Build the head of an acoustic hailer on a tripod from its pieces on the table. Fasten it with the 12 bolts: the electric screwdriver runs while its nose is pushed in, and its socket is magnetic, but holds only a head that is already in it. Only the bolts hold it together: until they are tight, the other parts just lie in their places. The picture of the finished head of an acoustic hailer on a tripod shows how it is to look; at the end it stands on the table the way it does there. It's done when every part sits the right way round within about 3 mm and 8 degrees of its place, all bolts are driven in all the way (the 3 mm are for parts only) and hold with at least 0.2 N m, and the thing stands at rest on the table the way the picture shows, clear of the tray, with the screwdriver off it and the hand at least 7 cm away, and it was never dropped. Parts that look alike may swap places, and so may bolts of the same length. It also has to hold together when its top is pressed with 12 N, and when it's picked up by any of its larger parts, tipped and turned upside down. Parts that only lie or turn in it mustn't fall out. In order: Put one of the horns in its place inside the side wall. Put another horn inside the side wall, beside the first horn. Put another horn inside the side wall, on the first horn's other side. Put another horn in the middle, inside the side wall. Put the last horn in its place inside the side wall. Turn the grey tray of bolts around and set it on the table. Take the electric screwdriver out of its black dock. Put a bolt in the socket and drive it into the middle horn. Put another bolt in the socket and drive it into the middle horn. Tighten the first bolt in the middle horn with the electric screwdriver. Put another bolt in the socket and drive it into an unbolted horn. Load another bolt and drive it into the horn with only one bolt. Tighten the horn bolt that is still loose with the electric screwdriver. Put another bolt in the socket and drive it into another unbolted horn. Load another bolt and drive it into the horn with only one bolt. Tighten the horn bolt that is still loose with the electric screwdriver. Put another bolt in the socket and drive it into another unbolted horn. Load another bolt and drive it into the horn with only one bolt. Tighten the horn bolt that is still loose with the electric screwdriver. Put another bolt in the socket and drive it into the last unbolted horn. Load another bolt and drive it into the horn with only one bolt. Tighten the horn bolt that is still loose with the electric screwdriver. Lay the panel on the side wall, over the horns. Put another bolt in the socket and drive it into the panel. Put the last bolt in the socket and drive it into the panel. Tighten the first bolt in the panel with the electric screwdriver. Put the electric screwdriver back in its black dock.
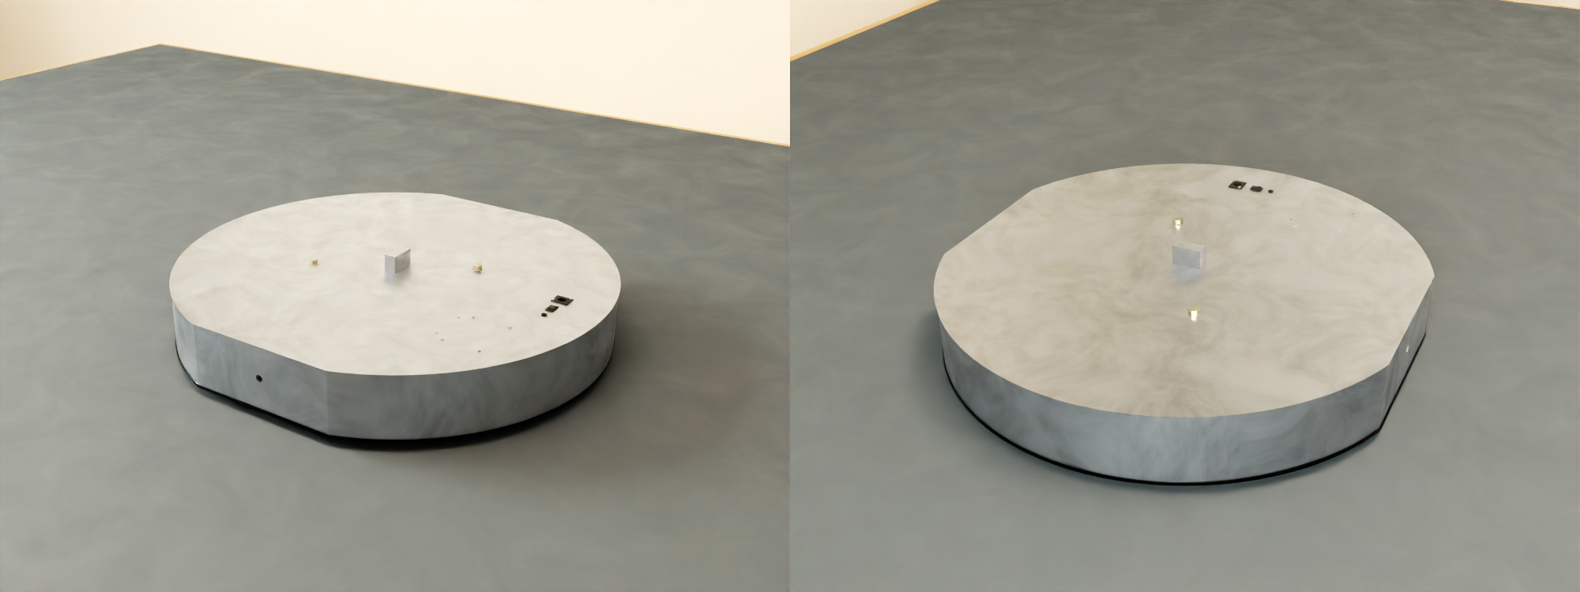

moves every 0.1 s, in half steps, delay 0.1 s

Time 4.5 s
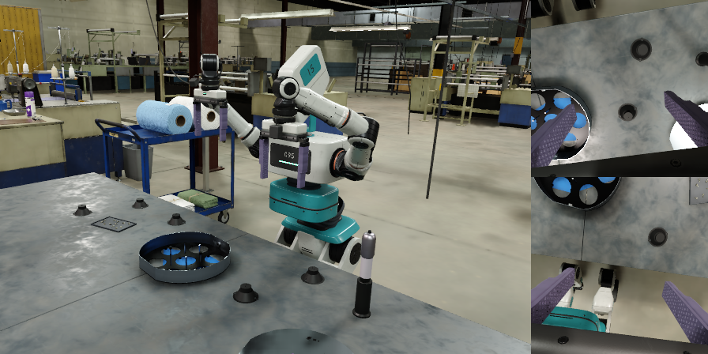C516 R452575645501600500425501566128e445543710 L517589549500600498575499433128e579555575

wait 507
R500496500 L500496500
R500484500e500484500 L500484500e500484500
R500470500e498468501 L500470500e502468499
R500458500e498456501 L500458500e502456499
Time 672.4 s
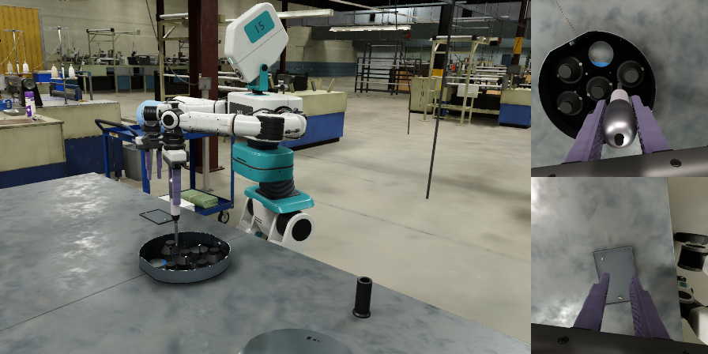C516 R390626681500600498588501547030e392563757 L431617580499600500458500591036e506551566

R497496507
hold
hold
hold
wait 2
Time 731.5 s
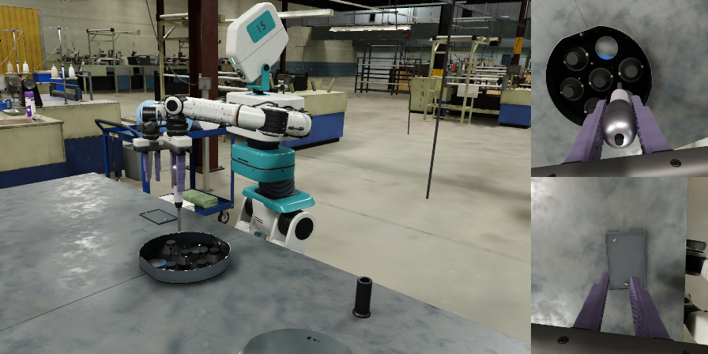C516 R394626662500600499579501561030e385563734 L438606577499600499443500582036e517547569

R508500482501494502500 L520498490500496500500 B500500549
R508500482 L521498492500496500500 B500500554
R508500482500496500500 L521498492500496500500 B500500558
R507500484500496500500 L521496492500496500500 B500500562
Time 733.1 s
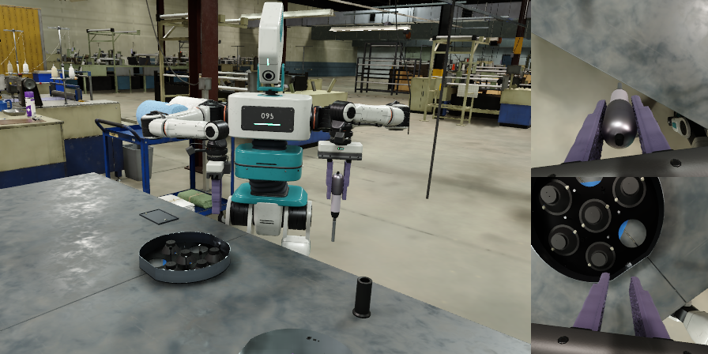C516 R474626582500600499495501600030e412563619 L568606570500600499400500501036e623548629

B500500583
R498500501 L497498499 B500500582
R497500502 B500500581
R496500500 L496498498 B500500579
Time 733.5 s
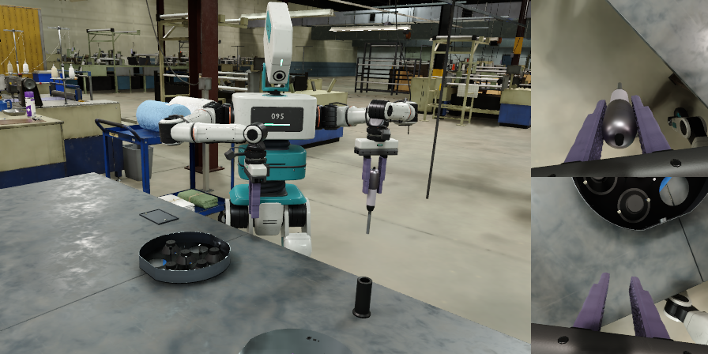C516 R504626577500600499470501595030e435563597 L598606589500600499403500475036e637547659

R494500501500502500500 L493498497 B500500577
R491500501 L491498493502502499500 B500500574
R490500499500502500500 L493498492 B500500571
R489500497 L492498491500502500500 B500500567
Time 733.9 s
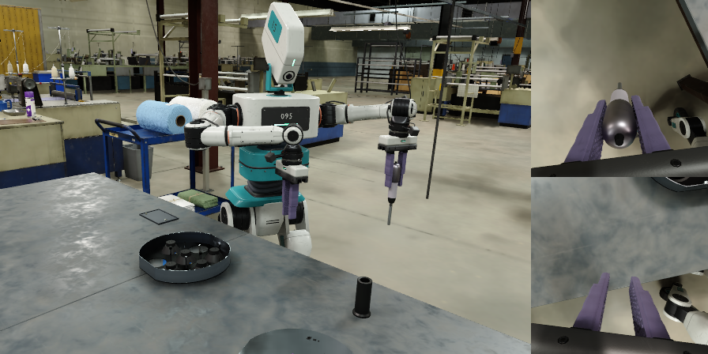C516 R534626579500600499447501585030e459563582 L622606614500600500412500452036e642547687

R487500498500504500500 L491498489499504498500 B500500564
R486500497 L490496487499504498500 B500500560
R485500495501504497500 L492496486500504500500 B500500555
R484500496 L491498485 B500500551
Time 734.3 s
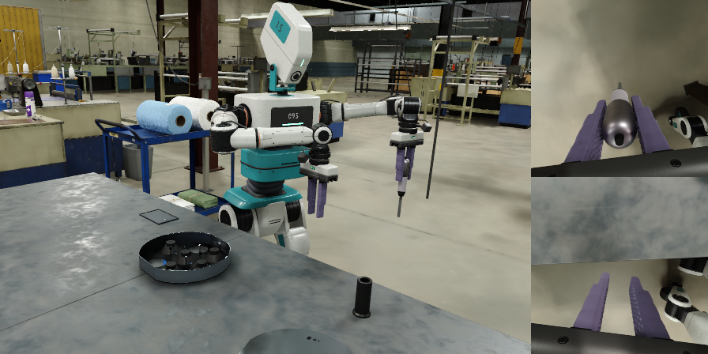C516 R552626584501600499434501576030e478563575 L634606633501600499421500439036e641547709

R484500496500504500500 L490498483500504500500 B500500546
R484498493 L492498482500504500500 B500500541
R483498491500504500500 L490498480500504500500 B500500536
R482500492500506500500 L489498478500504500500 B500500531
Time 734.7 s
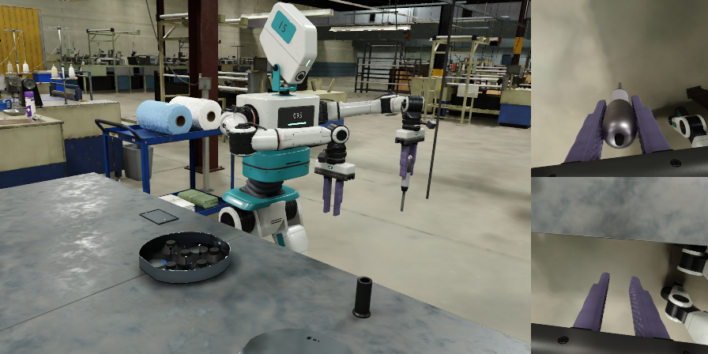C516 R563626589501600500427501568030e490563571 L640606646500600500427500431036e638547722

R480500491500506500500 L491496477499506498500 B500500525
R480500491500504500500 L491498477500506500500 B500500519
R479500489500504500500 L491498477500504500500 B500500513
R479500489500506500500 L490498476500504500500 B500500507
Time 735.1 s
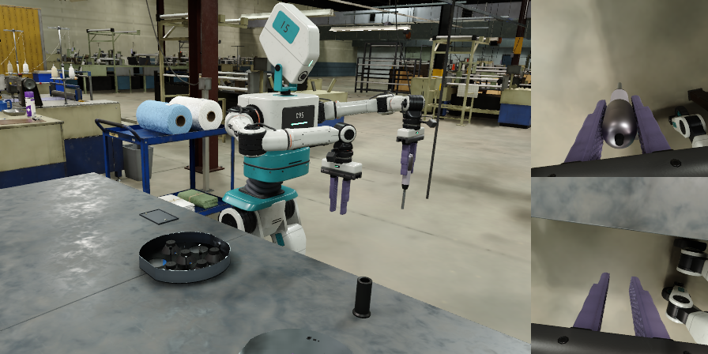C516 R566626590501600499425501567030e494563569 L641606649501600500429500429036e636547725

R480500491500506500500 L490498476500506500500
R483500491500504500500 L492498479500506500500
R487500494 L495496484
R493500497500502500500
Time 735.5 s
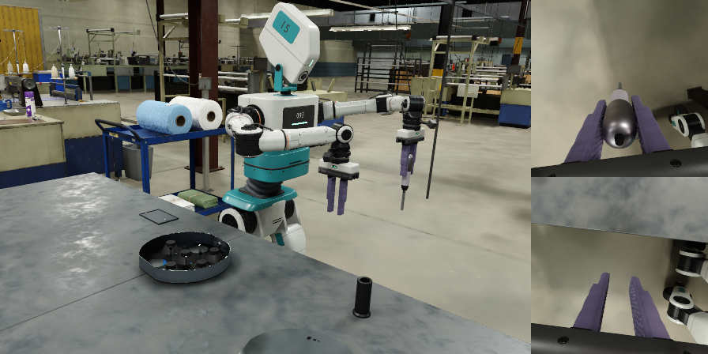C516 R563626589501600499428501569030e490563568 L640606645501600500427500432036e635547721

L499498498
hold
R497500499 L499498498
hold
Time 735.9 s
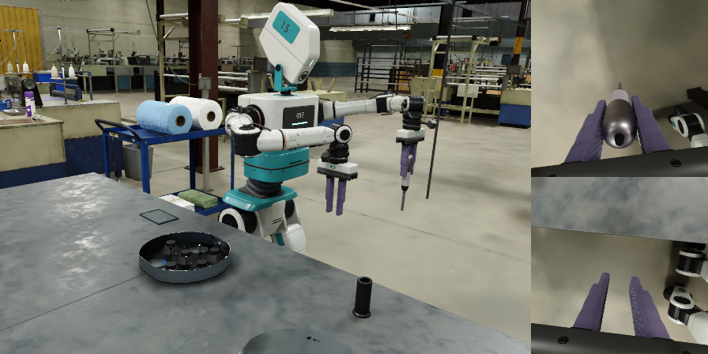C516 R562626589501600499428501569030e490563568 L640606644501600500427500432036e635547720

hold
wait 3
B504500500
B513500500
B523500500
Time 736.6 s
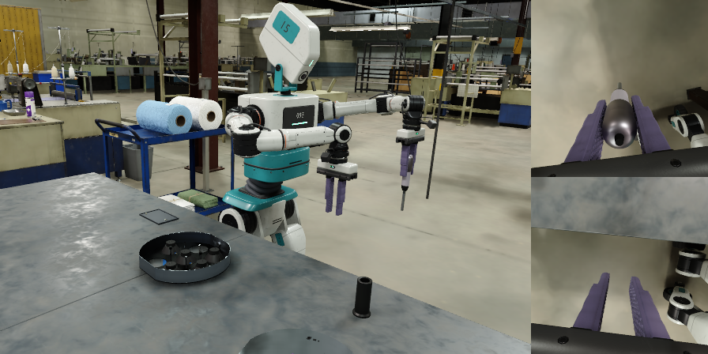C516 R563625588501600499428501569030e491563566 L640606644501600499427500432036e636547719

B533500499
B541500499
B549500499
B555500500
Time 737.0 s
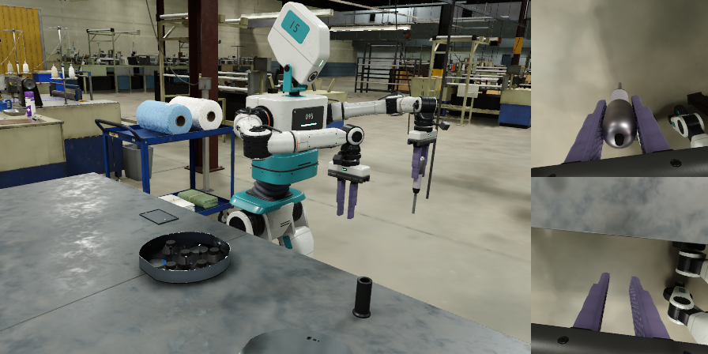C516 R574626577501600499428501569030e504563555 L652606633501600499427500432036e649547707

B560500500
B564500499
L499498498 B567500499
R499500498 B567500499
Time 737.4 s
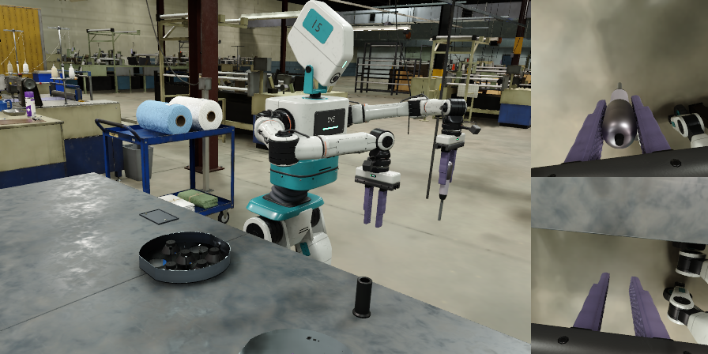C516 R594626559501600499428501570030e525563536 L672606614501600499427500432036e670547688

B566500499
B564500499
B561500499
B556500499
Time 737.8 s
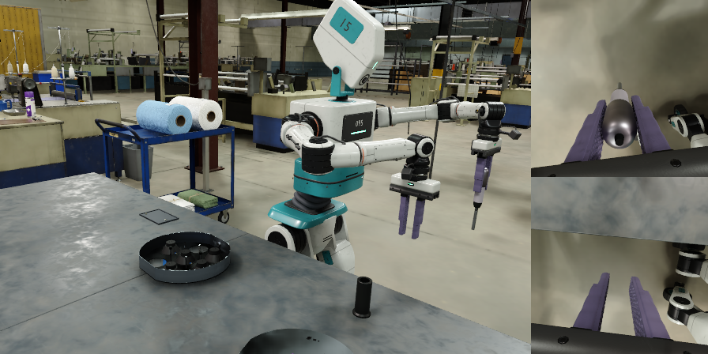C516 R616626539501600499428501570030e545563517 L693606594501600500427500432036e691547668

R501500502 L499498503 B550500500
B543500500
B534500500
B525500499
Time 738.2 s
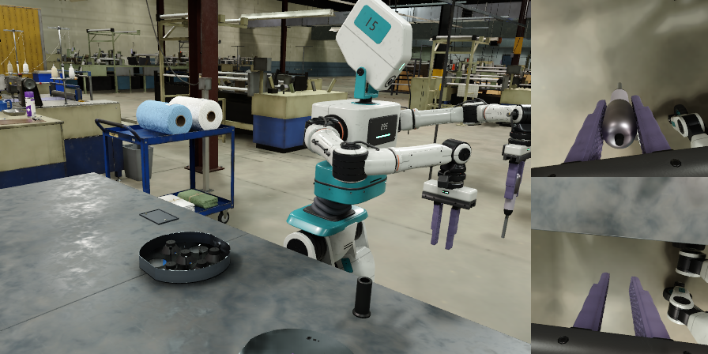C516 R631626525501600500428501570030e560563504 L709606580500600500426500432036e706547655

R497498502 B516500500
hold
hold
hold
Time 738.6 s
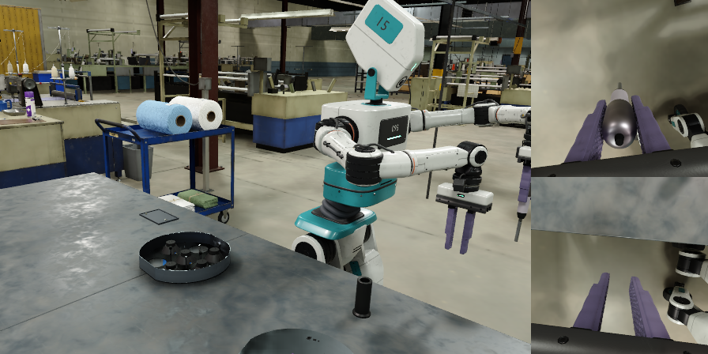C516 R636626521501600500428501570030e563563501 L713606576500600500426500432036e709547653

hold
hold
hold
hold
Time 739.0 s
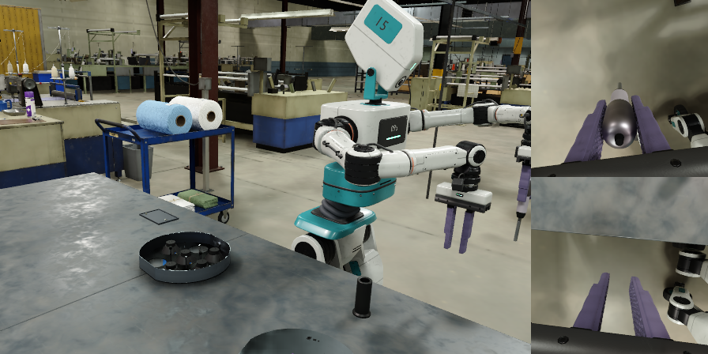C516 R635626522501600499428501570030e563563501 L713606577501600500426500432036e709547653

hold
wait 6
R491502493500502500500
R480504486500506500500
R461506474500512500500
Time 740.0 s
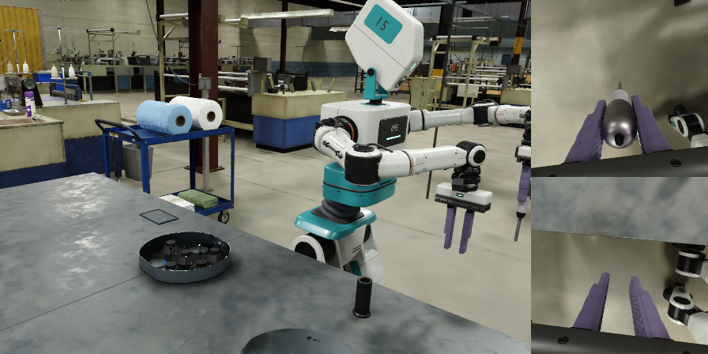C516 R633626520501600499430501571030e560563501 L713606577501600500426500432036e709547653

R447508462500518500500
R432512452500522500500
R423516445500524500500
R420516443500526500500
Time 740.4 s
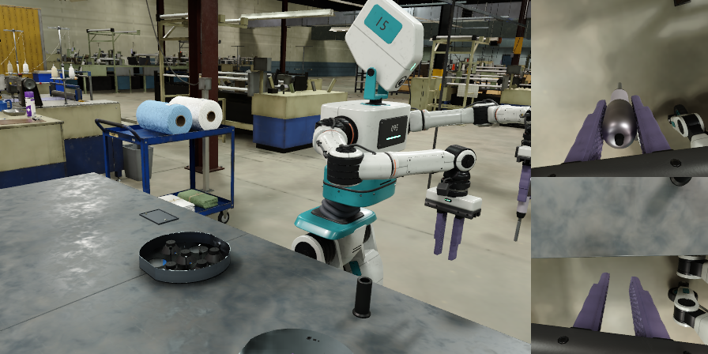C516 R622628512501600499440501580030e544564501 L713606577500600500426500432036e709547653

R421516445500526500500
R419516446501526502500
R417514442501526502500
R418514440500526500500
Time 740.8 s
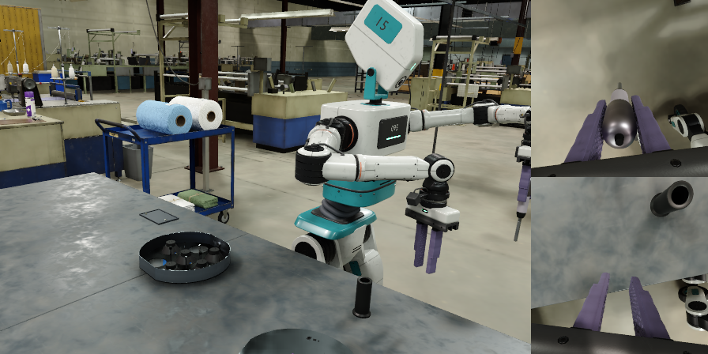C516 R602632498501600500460501591030e526564505 L713606577501600500426500432036e709547653

R419514441498526501500
R419514441498526501500
R417512442500526500500
R418512444500526500500
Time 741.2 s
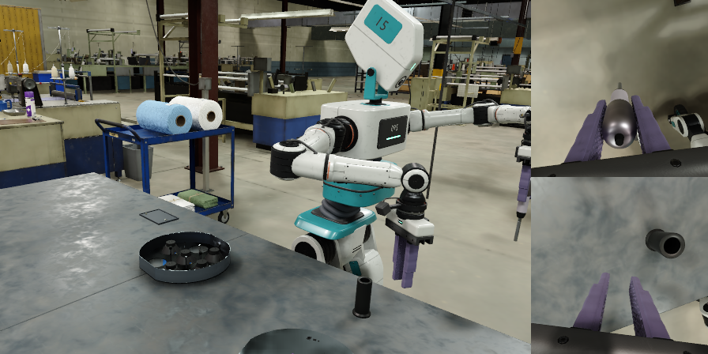C516 R584635485501600499479501598030e513562512 L713606577501600500426500432036e709547653

R417512442500526500500
R417514442500526500500
R416516445499526503500
R416516445499526503500
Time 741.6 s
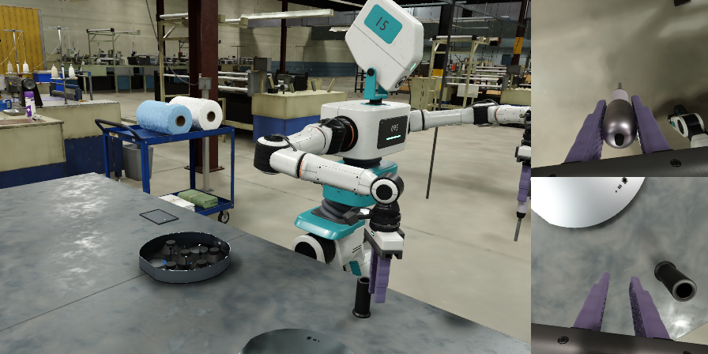C516 R568638474501600500496500600030e505560517 L713606577501600499426500432036e709547653

R418516444498526501500
R420516443498528501500
R422516444500526500500
R423514441500526500500
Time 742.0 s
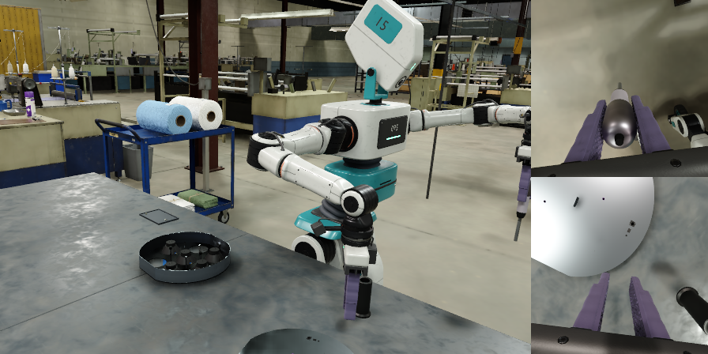C516 R548642460500600500519500598030e503560518 L713606577501600499426500432036e709547653

R423514441498526501500
R424516443498524501500
R427522448498524501500
R439526460498520501500
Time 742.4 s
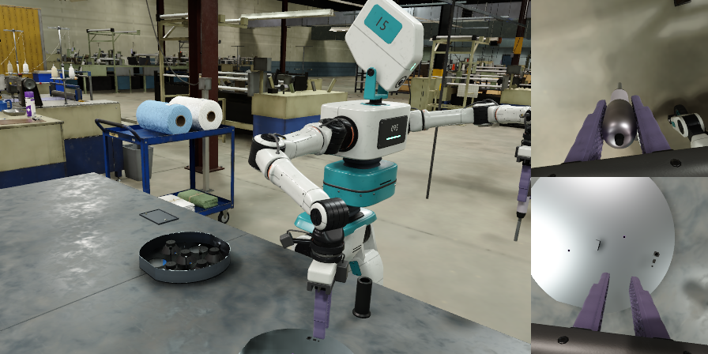C516 R533645449500600500535500594030e506561516 L713606577501600499426500432036e709547653

R455528471498514501500
R474528483498508501500
R489524493
R496514498
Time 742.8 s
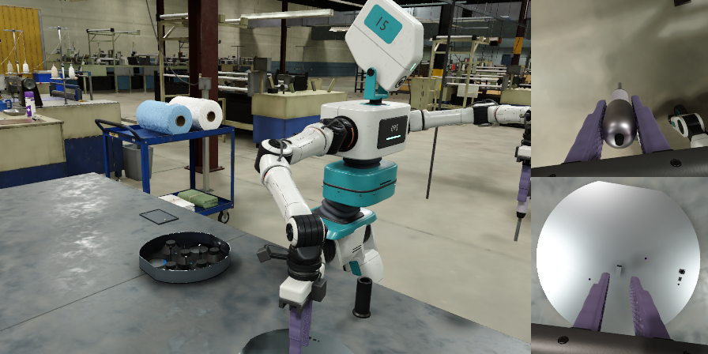C516 R524651443500600500544500590030e509564514 L713606577501600500426500432036e709547653

hold
hold
hold
hold
hold
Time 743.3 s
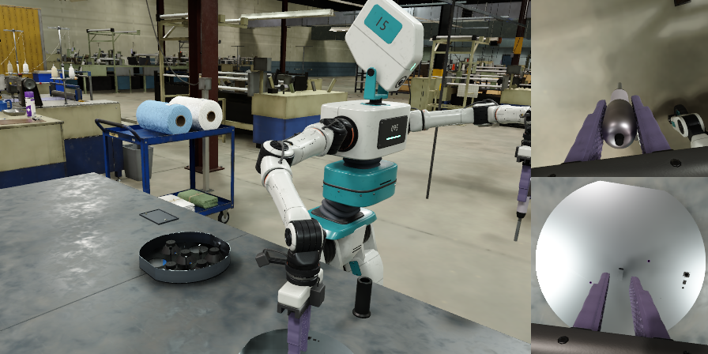C516 R524652443500600499544501590030e509564514 L713606577501600500426500432036e709547653

R500500500500502500500
hold
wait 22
R500502500
R500508500
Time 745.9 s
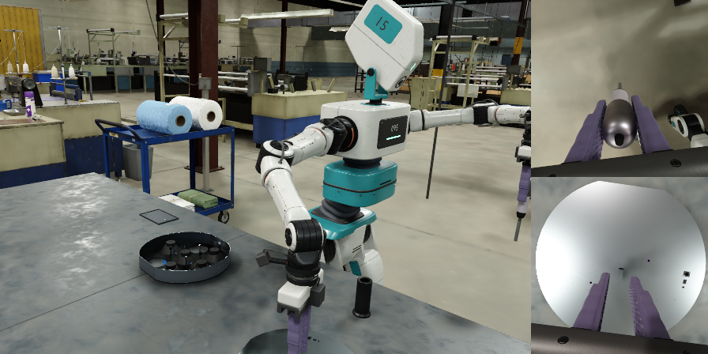C516 R524652443500600499545501589030e509564514 L713606577501600500426500432036e709547653

R498516501501498497500
R498524501502498496500
R499530503502500496500
R499532503502500496500
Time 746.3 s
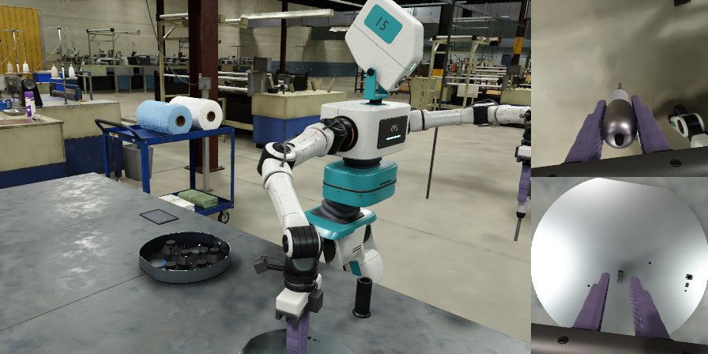C516 R524657443502600501544499590030e511566513 L713606577501600500426500432036e709547653

R499530503
R500520500
R500510500
R500504500
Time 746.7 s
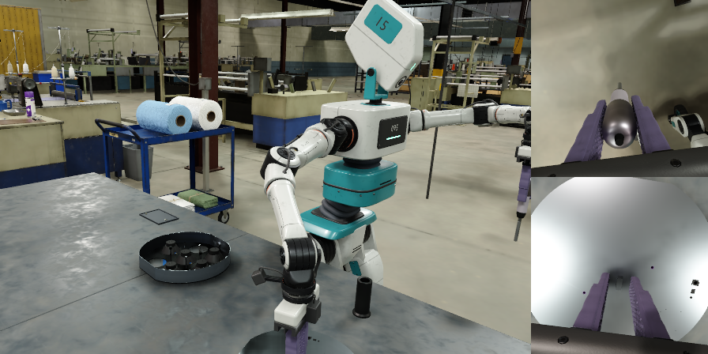C516 R524662444503600501544498590030e513568512 L713606577501600500426500432036e709547653

hold
hold
R500500500500500500470
hold
hold
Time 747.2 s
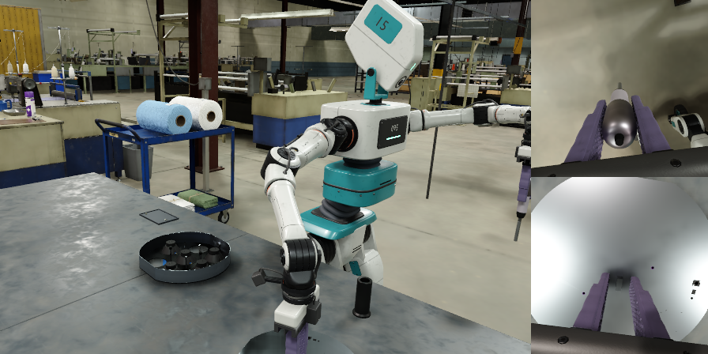C516 R524662444503600501544498590028e513568512 L713606577501600500426500432036e709547653

hold
hold
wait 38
R500498500
R500492500
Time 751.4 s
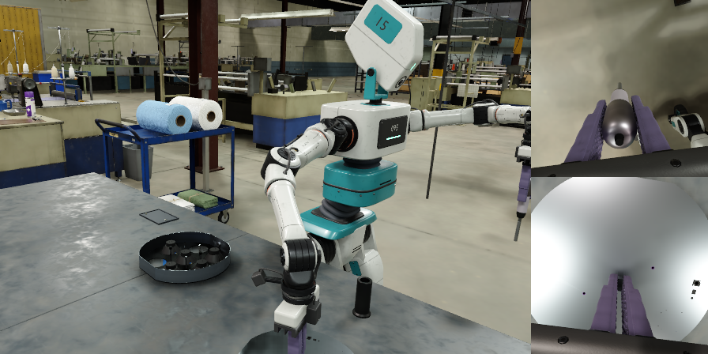C516 R524662444503600501544497590007e513568512 L713606577501600500426500432036e709547653

R500484500
R497472499
R497460499
R497442499498500501500
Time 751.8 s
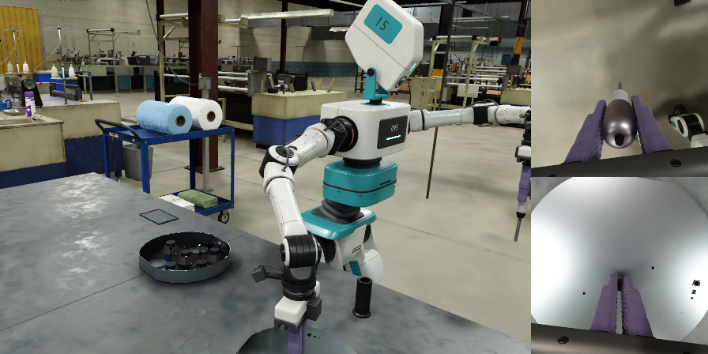C516 R524658444503600501544498590007e511566513 L713606577501600500426500432036e709547653

R500430500
R501428502499500503500
R501436502498500504500
R500450500
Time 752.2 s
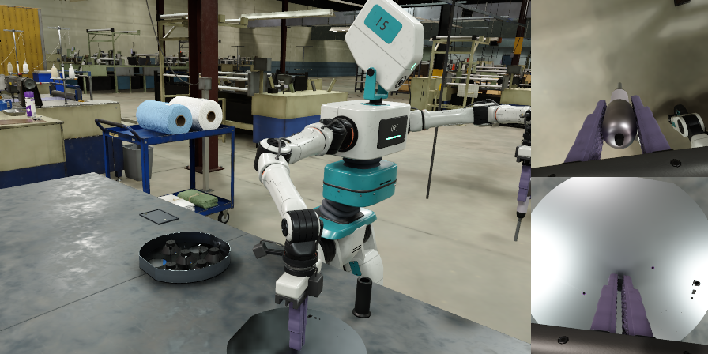C516 R524643444501600500544500590007e507561516 L713606577501600500426500432036e709547653

R500466500
R500484500501500502500
hold
hold
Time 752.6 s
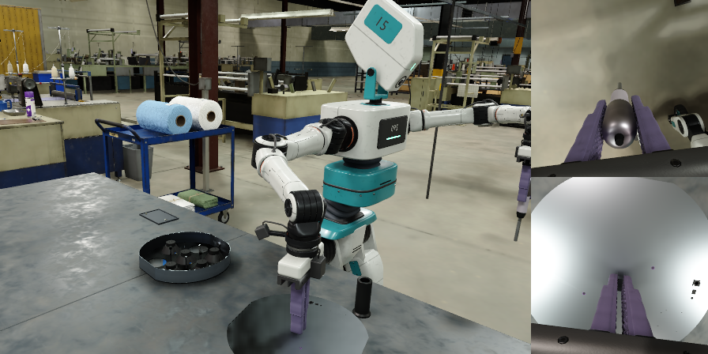C516 R524637444499600499544501590007e506561516 L713606577501600500426500432036e709547653

hold
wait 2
B498500500
B491500500
B481500500
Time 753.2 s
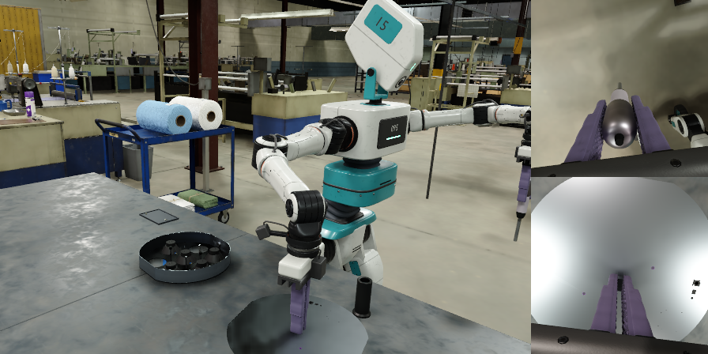C516 R523638444499600500544501590007e505561517 L712606577500600500426500432036e708547654

R497496502 B471500500
B462500501
R500496500 L499496503 B454500501
B447500501
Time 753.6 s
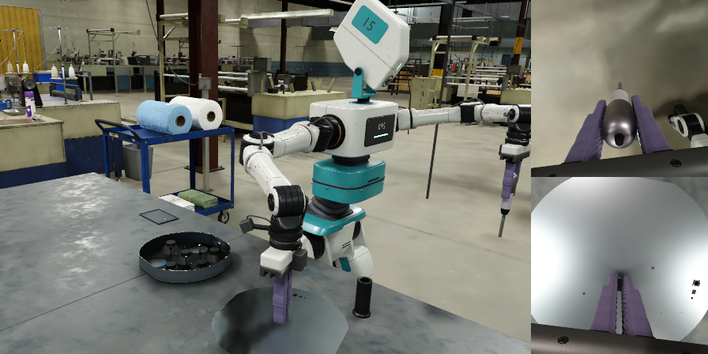C516 R512638455499600500544501590007e494561527 L700606588500600500427500432036e696547665

R498498501 L498496501 B442500500
R497498502 B437500500
B434500501
R501498502 L499496503 B433500501
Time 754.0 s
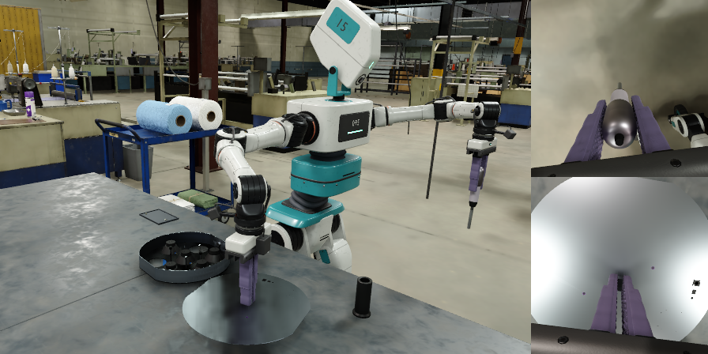C516 R491637473499600499544501590007e473561546 L680606607501600500427500432036e676547683

B433500501
B435500501
B438500501
R498500501 L499500498 B442500500
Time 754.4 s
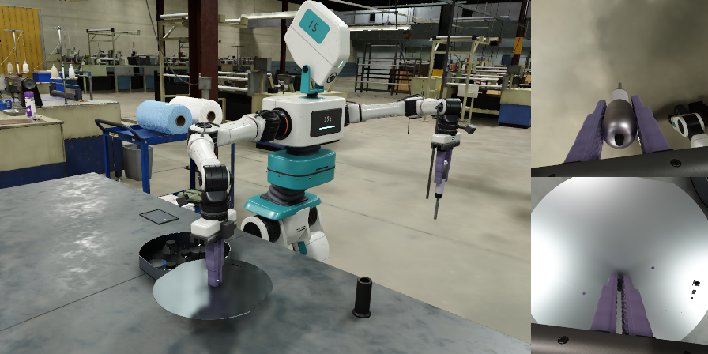C516 R471637493500600499543501590007e452561565 L659606627501600499427500432036e654547703

B447500500
B454500501
R503498498 L503498501 B462500501
R502498499 L502498499 B471500500
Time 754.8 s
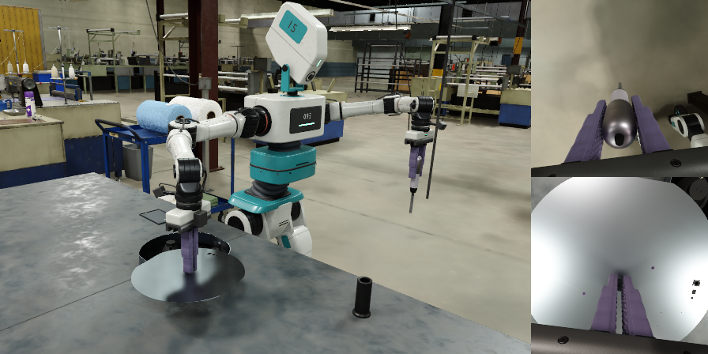C516 R455637506500600499543501590007e437561579 L643606641501600499427500432036e639547717

B481500500
B491500500
hold
hold
